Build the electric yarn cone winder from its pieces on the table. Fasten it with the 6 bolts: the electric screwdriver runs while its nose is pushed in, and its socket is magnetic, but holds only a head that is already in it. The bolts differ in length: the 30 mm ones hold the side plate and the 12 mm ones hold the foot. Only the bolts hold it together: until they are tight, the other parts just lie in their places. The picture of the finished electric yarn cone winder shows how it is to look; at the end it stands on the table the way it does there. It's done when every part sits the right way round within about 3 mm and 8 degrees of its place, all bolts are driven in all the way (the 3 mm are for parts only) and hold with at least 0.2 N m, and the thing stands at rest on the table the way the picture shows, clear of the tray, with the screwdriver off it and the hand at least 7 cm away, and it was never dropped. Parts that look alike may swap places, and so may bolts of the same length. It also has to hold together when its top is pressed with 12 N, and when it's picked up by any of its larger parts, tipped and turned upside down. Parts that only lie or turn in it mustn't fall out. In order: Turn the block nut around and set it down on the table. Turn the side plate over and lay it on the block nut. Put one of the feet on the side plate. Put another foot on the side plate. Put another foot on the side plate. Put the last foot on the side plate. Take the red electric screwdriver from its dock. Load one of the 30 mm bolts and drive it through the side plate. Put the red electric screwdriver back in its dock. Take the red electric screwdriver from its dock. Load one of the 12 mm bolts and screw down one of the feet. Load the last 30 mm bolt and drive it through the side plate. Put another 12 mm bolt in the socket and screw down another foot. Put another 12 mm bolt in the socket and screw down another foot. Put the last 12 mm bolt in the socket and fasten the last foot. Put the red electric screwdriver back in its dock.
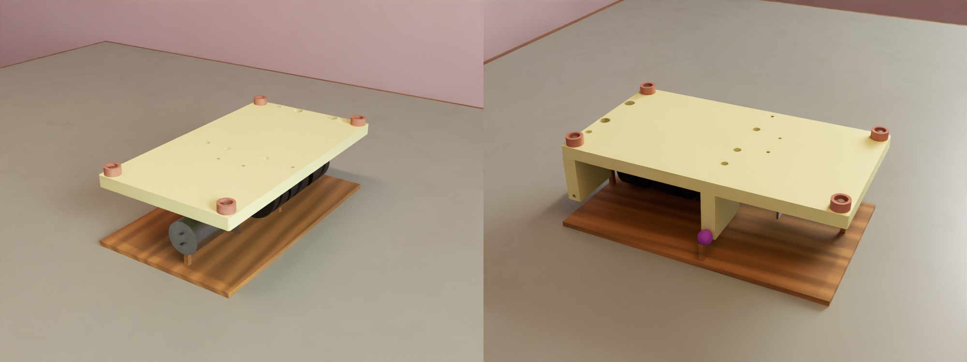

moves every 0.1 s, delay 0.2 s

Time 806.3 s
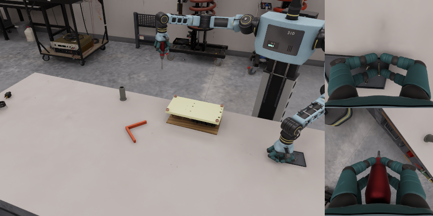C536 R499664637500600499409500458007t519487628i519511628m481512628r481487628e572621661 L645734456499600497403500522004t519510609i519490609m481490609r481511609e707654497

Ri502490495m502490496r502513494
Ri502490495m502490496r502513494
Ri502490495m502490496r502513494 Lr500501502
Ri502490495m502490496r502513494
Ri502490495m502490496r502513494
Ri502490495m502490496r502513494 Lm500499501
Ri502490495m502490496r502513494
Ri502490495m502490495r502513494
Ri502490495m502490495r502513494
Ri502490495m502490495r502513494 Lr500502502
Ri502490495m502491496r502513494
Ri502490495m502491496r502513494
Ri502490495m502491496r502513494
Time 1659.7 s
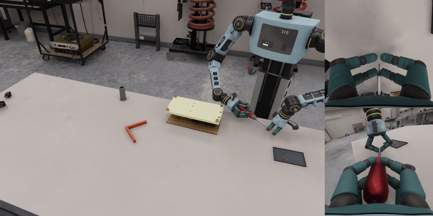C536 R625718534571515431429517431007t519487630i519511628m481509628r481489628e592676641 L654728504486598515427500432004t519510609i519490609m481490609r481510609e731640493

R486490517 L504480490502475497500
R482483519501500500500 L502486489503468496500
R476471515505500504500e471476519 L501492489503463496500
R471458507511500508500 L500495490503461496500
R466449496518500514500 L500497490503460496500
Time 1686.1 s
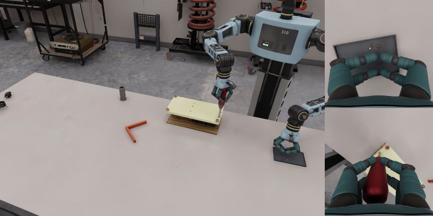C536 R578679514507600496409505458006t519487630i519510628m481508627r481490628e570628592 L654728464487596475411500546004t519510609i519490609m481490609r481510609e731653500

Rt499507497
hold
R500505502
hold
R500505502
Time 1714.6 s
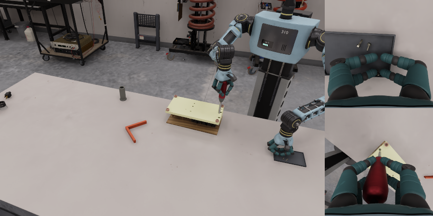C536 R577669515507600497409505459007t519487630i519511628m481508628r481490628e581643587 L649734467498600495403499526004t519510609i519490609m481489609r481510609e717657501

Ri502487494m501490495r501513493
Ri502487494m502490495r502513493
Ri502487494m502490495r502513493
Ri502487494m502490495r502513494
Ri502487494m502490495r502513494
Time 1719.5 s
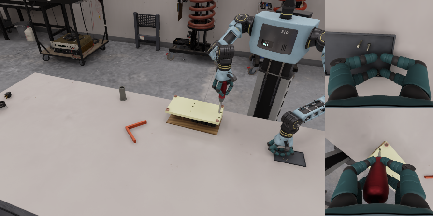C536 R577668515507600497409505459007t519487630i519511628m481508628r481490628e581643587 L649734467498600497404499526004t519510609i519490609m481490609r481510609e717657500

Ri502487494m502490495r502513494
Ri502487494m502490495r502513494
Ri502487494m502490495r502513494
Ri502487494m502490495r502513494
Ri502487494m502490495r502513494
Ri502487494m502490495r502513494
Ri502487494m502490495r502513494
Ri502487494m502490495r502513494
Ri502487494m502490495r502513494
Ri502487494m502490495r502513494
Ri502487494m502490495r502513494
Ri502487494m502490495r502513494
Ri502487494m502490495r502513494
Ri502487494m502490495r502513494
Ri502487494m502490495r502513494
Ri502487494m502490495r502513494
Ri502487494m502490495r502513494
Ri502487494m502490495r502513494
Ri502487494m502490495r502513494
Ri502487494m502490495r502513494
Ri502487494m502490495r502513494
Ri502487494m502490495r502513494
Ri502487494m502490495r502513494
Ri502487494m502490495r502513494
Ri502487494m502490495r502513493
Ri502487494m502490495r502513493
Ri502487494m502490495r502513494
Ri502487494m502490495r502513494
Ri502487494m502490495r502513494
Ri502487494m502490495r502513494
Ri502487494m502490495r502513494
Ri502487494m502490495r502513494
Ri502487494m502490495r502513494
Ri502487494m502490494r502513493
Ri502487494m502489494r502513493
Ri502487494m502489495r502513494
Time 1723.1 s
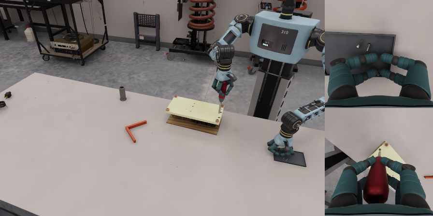C536 R577668515507600497409505459007t519487630i519511628m481508628r481490628e581643587 L649734467498600497403499526004t519510609i519490609m481490609r481510609e717657500

Rt500509496m500490495r500511495
hold
hold
Lr500503502
hold
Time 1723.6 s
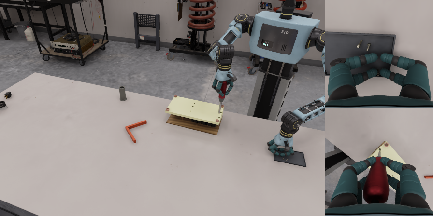C536 R577668515507600497409505459007t520488629i519511629m481508628r481490628e581643587 L649734467498600497403499526004t519510609i519490609m481490609r481510609e717657500

hold
hold
Lr500503503
Lm500497504
Rt499508497
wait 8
Rr501512494
Ri501487494m501490495r501512494
Ri501487494m501490495r501512494
Ri501487494m501490495r501512494 Lr500502503
Ri501487494m501490495r501512494 Lm500496505r500502504
Ri501487494m501490495r501512494
Ri501487494m501490495r501512494
Ri501487494m501490495r501512494
Ri501487494m501490495r501512494
Ri501487494m501490495r501512494
Ri501487494m501490495r501512494
Ri501487494m501490495r501512494 Lr500503503
Ri501487494m501490495r501512494
Rt498507497i501487494m501490495r501512494
Ri501487494m501490495r501512494
Ri501487494m501490495r501512494 Lm500497503
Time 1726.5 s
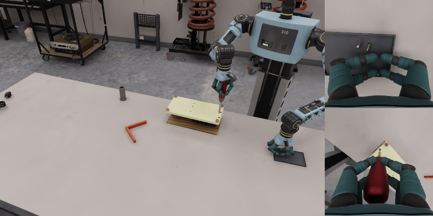C536 R577668515507600497409505459007t520488629i519511629m481508628r481490628e581643587 L649734467498600497403499526004t519510609i519490609m481490609r481510609e717657500

Ri501487494m501490495r501512494
Ri501487494m501490496r501512495 Lr500503502
Ri501487494m501490496r501512495
Ri501487494m501490495r501512494
Ri501487494m501490495r501512494
Ri501487494m501490495r501512494
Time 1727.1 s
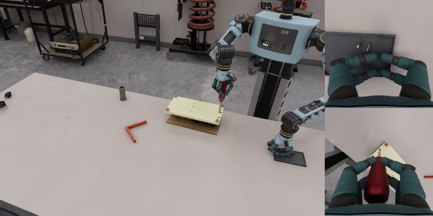C536 R577668515507600497409505459007t519487629i519511629m481508628r481490628e581643587 L649734467498600497403499526004t519510609i519490609m481490609r481510609e717657500

Ri501487494m501490495r501512494
Ri501487494m501490495r501512494 Lm500496504
Ri501487494m501490495r501512494
Ri501487494m501490495r501512494
Ri501487494m501490495r501512494
Ri501487494m501490495r501512494
Ri501487494m501490495r501512494
Ri501487494m501490495r501512494 Lt500495500i500505500m500504502r500496501
Ri501487494m501490495r501512494 Lm500505500r500495500
Ri501487494m501490495r501512494 L500504500
Ri501487494m501490495r501512494 L500504501t500499500i500501500m500501500r500499500
Ri501487494m501490495r501512494 L501504501t500498499i500503498m500502499r500498499
Ri501487494m501490495r501512494 L501504501t500498498i500504497m500503498r500497498
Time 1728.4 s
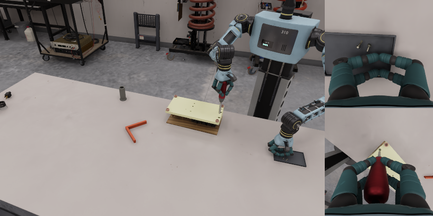C536 R577669515507600497409505459007t519487629i519511629m481508628r481490628e581643587 L649735467498600497403499526000t519506609i519493609m481494608r481506608e716657501

Ri501487494m501490495r501512494
Ri501487494m501490495r501512494 Lt500498499m500502499
Ri501487494m501490495r501512494 Lr500498500
Ri501487494m501490495r501512494 L501502501
Ri501487494m501490495r501512494
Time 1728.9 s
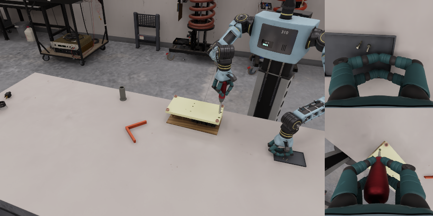C536 R577669515507600497409505459007t519487629i519511629m481508628r481490628e581643587 L649735467498600496403499526000t519506608i519494608m481495607r481505607e716657501

Ri501487494m501489495r501512494 L501501501
Ri501487494m501489495r501512494
Ri501487494m501489495r501512494
Ri501487494m501489495r501512494
Ri501487494m501489495r501512494 L501500501
Ri502487494m502489495r502512494
Ri502487493m502489494r502512493 L502499501
Ri502487493m502489494r502512493
Ri502487494m502489494r502512494 L501499501
Ri502487494m502490495r502512494 Li500504498m500503499r500498499
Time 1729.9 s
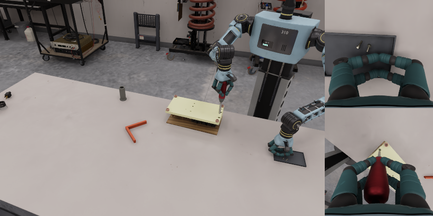C536 R577669515507600497409505459007t519487629i519511628m481508628r481490628e581644587 L649735467498600496403499526000t519506608i519494608m481495607r481505607e717657501

Ri502487494m502490495r502512494 L500498501
Ri502487494m502490495r502512494 Lt500497498i500505497m500504498r500497498
Ri502487494m502490495r502512494 L500498501
Ri502487494m502490495r502512494 L500497501
Ri502487494m502490495r502512494
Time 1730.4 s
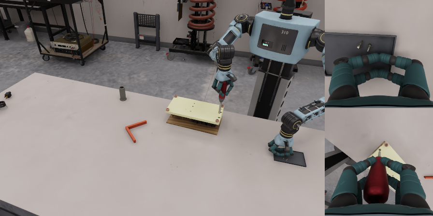C536 R577669515507600497409505459007t519487629i519511628m481508628r481490628e581644587 L649734467498600496403499526000t519506608i519494608m481495608r481505608e717657501

Ri502487494m502490495r502512494 L500497501
Ri502487494m502490495r502512494 L500496501
Ri502487494m502490495r502512494 L501496502
Ri502487494m502490495r502512494 L501496502
Ri502487494m502490495r502512494
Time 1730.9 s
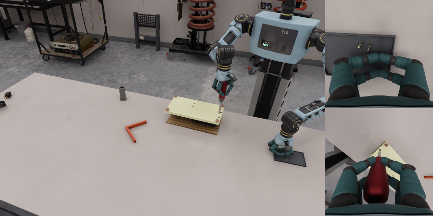C536 R577669515507600497409505459007t519487629i519511628m481508628r481490628e581644587 L649733467498600496403499526000t519506608i519494608m481495608r481505608e717657500

Ri502487494m502490495r502512494
Ri502487494m502490495r502512494 L500499501
Ri502487494m502490495r502512494
Ri502487494m502490495r502512494
Ri502487494m502490495r502512494
Ri502487494m502490495r502512494
Ri502487494m502490495r502512494
Ri502487494m502490495r502512494
Ri502487494m502490495r502512494
R501499502i502487494m502490495r502512494 Li500505496m500504497r500496497
R507498507497498497500i502487494m502490495r502512494 L500494502500501500500t500495496i500508494m500507495r500493495
R516498514492497493500i502487494m502490495r502512494e492515519 L500488502500503500500t500494496i500509493m500508494r500492494
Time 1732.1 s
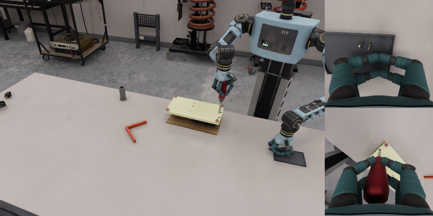C536 R577669515507600497409505459007t519487629i519511628m481508628r481490628e581644587 L649733467498600496403499526000t519506608i519494608m481495608r481505608e718657500

R527499524486495488500i502487494m502490495r502512494e484524537 L500485505500512500500t500494496
R536501532481494484500i502487494m502490495r502512494e478528554 L501487508500524500500e504492494
R541509537477493481500i502487494m502490495r502512494e480533568 L501492510501533500500
R543518539474492478500i502487494m502490495r502512494 L502495510501538500500
R541529536473492477500i502487494m502490494r502512494 L502498510501539500500
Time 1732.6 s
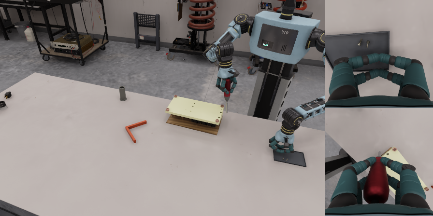C536 R587669522522595479413509452007t519487629i519511628m481508628r481490628e575653602 L649729469497600497411499545000t519505608i519495608m481495608r481505608e720655499

R537537533472492478500i502487494m502490494r502512494 L502499509500540500500
R533543529472492479500i502487494m502490495r502512494 L502499510500540501500
R529548526472493480500i502487494m502490495r502512494 L502499510500540501500
R526552524472494481500t500508496m500490496r500511495 L503499510500540501500
R524555522472495482500 L503499510500540501500
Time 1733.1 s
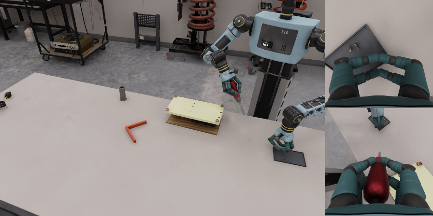C536 R602684534551571451423513438007t519487629i519511628m481508627r481491628e581670633 L650729472496600499448499585000t519505608i519495608m481495608r481505608e722653498

R523557521472497483500 L503500510500541501500
R523558520472498484500 L502500510500541501500e503494497
R523555516474499485500 L502500509500540502500
R523550511477500487500 L503500509500540502500
R524540501483500491500 L503500509500540502500
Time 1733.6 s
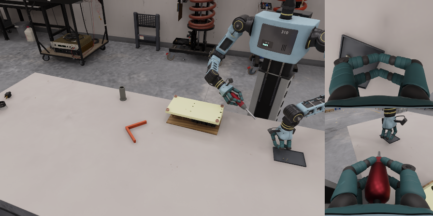C536 R612705541568533434429506430007t520488629i519511628m481507627r481491628e600678649 L651729476495600501502499600000t519505608i519495608m481495608r481505608e724651497

R524530492489500495500 L502500510499540502500
R521519487t499507497 L502499510499540502500
R517512487 L502499510499540502500
R511506492 L502499510499540502500
L502500510499540502500
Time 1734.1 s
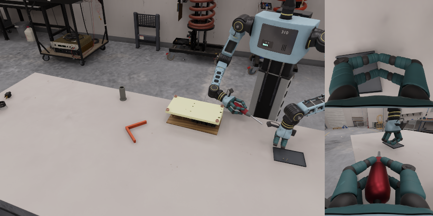C536 R620717538570516430429500429006t520488629i519511628m481507627r481491628e609682644 L652729480493600504554500584000t519505608i519495608m481495608r481505608e726650497

L502500510499540503500
L502499511499540503500e502494497
L502499510499540503500
L503499509498540503500
L503499510498540503500
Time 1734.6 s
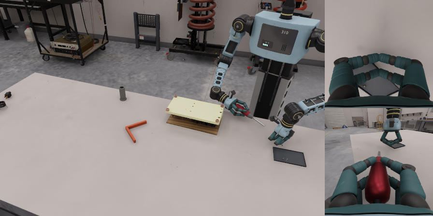C536 R622718537570517430429500429006t520488629i519511628m481507627r481491628e610683643 L652729484492600506590504543000t519505608i519495608m481495608r481505608e727648496

L503499510498541503500
L502499510498540504500
L502499510498540504500
L502499510498540504500
L502500511498540504500
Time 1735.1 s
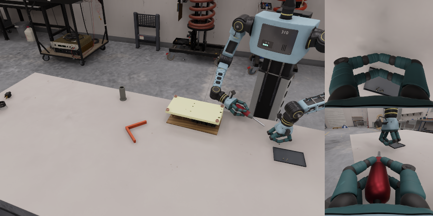C536 R622718537570517430429500429006t520488629i519511628m481507627r481491628e610683643 L653729487491599508599509488000t519505608i519495608m481495608r481505608e729647496

R500499501499500499500 L502499511498540504500
L502499511498540504500
L502499510497540505500
L502500511497540505500e501495498
L502500511497540505500
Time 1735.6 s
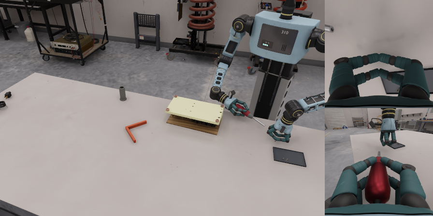C536 R622718537570516430429500429006t520488629i519511628m481507627r481491628e610683643 L654729491491599510577513438000t519505608i519495608m481495608r481505608e730646495

Rt499507498 L502500510497540505500
L502500510497540505500
L502500510497540505500
L502500511497540506500
Ri501487494m501491495r501511495 L502500510497540506500
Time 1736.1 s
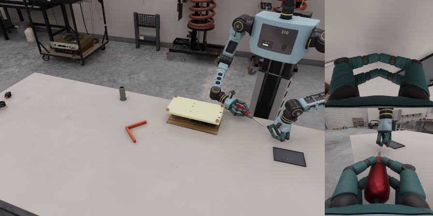C536 R622718537570516430429500429007t520488629i519511628m481507627r481491628e610683643 L655729495490599511532514406000t519505608i519495608m481495608r481505608e730644495

Ri501487494m501491495r501511495 L502500510496539506500
Ri501487494m501491495r501511495 L502499510496539506500
Ri501487494m501491495r501511495 L502499510496539506500
Ri501487494m501491495r501511495 L502499509496540506500
Ri501487494m501491495r501511495 L502499510496540507500
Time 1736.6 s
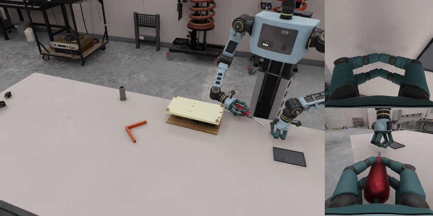C536 R622718537570516430429500429007t520488629i519511628m481507627r481491628e610683643 L655729498488598513477510403000t519505608i519495608m481495608r481505608e731643495

Ri501487494m501491495r501511495 L502500510496539507500
Ri501487494m501491495r501511495 L502500509497534506500
Ri501487494m501491496r501511495 L502500507497527505500e499496498
Ri501487494m501491496r501511495 L501499505498518503500
Ri501487494m501491496r501511495
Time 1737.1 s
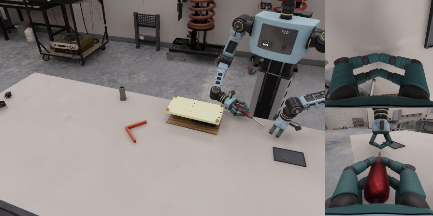C536 R622718537570516430429500429007t520488629i519511628m481507627r481491628e610683643 L655729501486598514433501426000t519505608i519495608m481495608r481505608e732643495

Ri501487494m501491495r501511495
Ri501487494m501490495r501511495
Ri501487494m501490495r501511495
Ri501487494m501491496r501511495
Ri501487494m501491496r501511495
Ri501487494m501491496r501511495
Ri501487494m501491495r501511495
Ri501487494m501491495r501511495
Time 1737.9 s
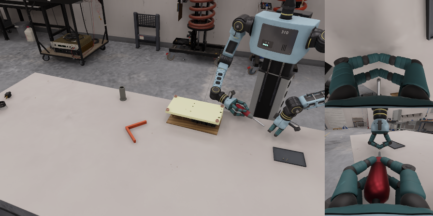C536 R622718537570516430429500429007t520488629i519511628m481507627r481491628e610683643 L656729502486598515427500432000t519505608i519495608m481495608r481505608e732642494

Ri501487494m501491495r501511495
Ri501487494m501491496r501511495
Ri501487494m501491496r501511495
Ri501487494m501491496r501511495
Ri501487494m501491496r501511495
Ri501487494m501491496r501511495
Ri501487494m501491496r501511495
Ri501487494m501491495r501511495
Rt498507497i501487494m501491495r501511495
Ri501487494m501491496r501511495
Ri501487494m501491496r501511495
Ri501487494m501490495r501511495
Ri501487494m501490495r501511495
Ri501487494m501490495r501511495
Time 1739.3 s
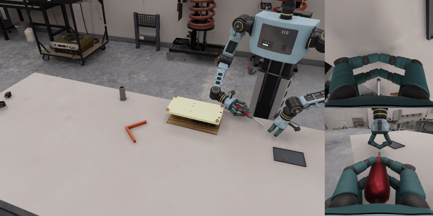C536 R622718537570516430429500429007t519488629i519511628m481508627r481491628e610683643 L656729502486598515427500432000t519505608i519495608m481495608r481505608e732642494

Ri501487494m501490495r501511495
Ri501487494m501490495r501510495
Ri501487494m501490495r501510495
Ri501487494m501490495r501510495
Ri501487494m501490495r501511495
Ri501487494m501490495r501511495
Ri501487494m501490495r501510495
Ri501487494m501490495r501510495
Ri501487494m501490495r501510495
Ri501487494m501490495r501510495
Ri501487494m501490495r501510495
Ri501487494m501490495r501510495
Ri501487494m501490495r501510495
Ri501487494m501490495r501510495
Ri501487494m501490495r501510495
Ri501487494m501490495r501510495
Ri501487494m501490495r501510495
Ri501487494m501490495r501510495
Ri501487494m501490495r501510495
Ri501487494m501490495r501510495
Ri501487494m501490495r501510495
Ri501487494m501490495r501510495
Ri501487494m501490495r501510495
Ri501487494m501490495r501510495
Ri501487494m501490495r501510495
Ri501487494m501490495r501510495
Ri501487494m501490495r501510495
Ri501487494m501490495r501510495
Ri501487494m501490495r501510495
Ri501487494m501490495r501510495
Ri501487494m501490495r501510495
Ri501487494m501490495r501510495
Ri501487494m501490495r501510495
Ri501487494m501490495r501510495
Ri501487494m501490495r501510495
Ri501487494m501490495r501510495
Ri501487494m501490495r501510495
Ri501487494m501490495r501510495
Ri501487494m501490495r501510495
Rt499508496i501487494m501490495r501510495
Ri501487494m501490495
Ri501487494m501490495
Rr501510496
Ri501487494m501490495
Ri501487494m501490495
Ri501487494m501490495r501510495
Ri501487494m501490495r501510495
Rt499507497i501487494m501490495r501510495
Ri501487494m501490495r501510495
Ri501487494m501490495r501510495
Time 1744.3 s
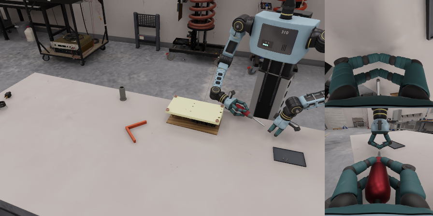C536 R622718537570516430429500429007t519488629i519511628m481508627r481491628e610683643 L656729502486598515427500432000t519505608i519495608m481495608r481505608e732642494

Ri501487494m501490495r501510495
Ri501487494m501490495r501510495
Ri501487494
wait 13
R501499500501501499500
R505498497506503492500
R509498493511505486500 L499499502
R512499490511505485500
R512500489508504488500
hold
R505499496502501497500
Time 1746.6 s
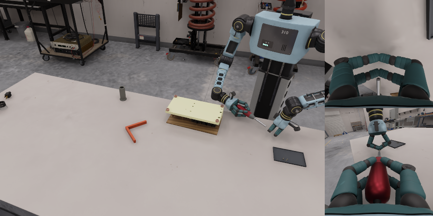C536 R624718535569514429427517433007t519488629i519511628m481508627r481491628e612683641 L655729502486598514427500432000t519505608i519495608m481495608r481505608e732642494

hold
hold
hold
hold
hold
hold
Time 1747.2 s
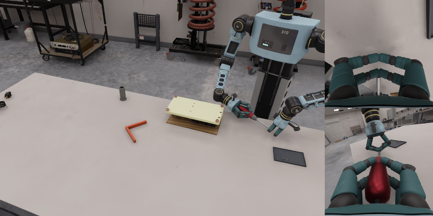C536 R626718533568513428427521435007t519488629i519511628m481508627r481491628e613683640 L655729502486598515427500432000t519505608i519495608m481495608r481505608e732642494

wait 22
Rt500507498
hold
hold
hold
Rt499509496i500484493m500487494r500513494
hold
hold
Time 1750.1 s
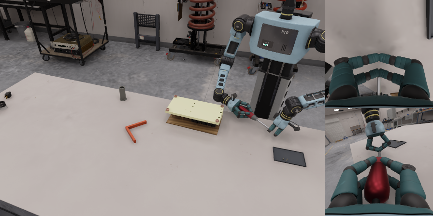C536 R626718533568513428427521435006t520488629i519511629m481508627r481491628e613683640 L655729502486598515427500432000t519505608i519495608m481495608r481505608e732642494

Rt499509497
hold
hold
hold
L500500502
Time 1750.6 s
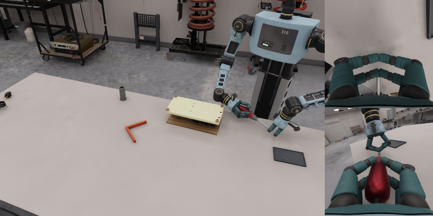C536 R626718533568513428427521435006t520488630i519511629m481507627r481491628e613683640 L655729502486598515427500432000t519505608i519495608m481495608r481505608e732642494

L499499503
L498499504
L497498504
L498498503499500501500
L499498503496499504500
L500499502494498506500
L500499502494498507500
